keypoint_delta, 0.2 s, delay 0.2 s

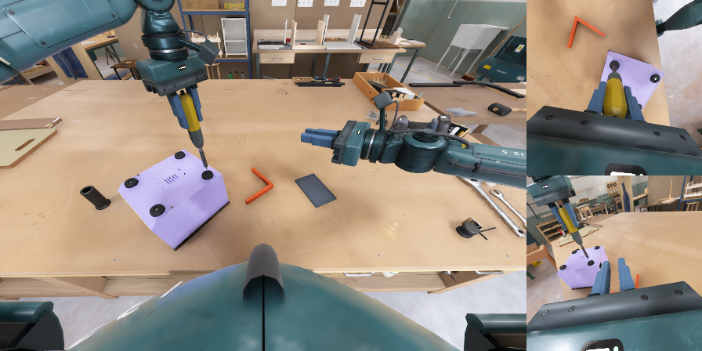R 108 237 363, -83 18 53, 54 1 84, 15. L -165 198 370, 0 100 0, -56 0 -83, 29. Base. Head 0 46. Camera 546, 0 72 69, 100 0 0

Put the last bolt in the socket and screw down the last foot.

R506492503502502503503502502 L496501502517500525484500476 B500500500 E500499
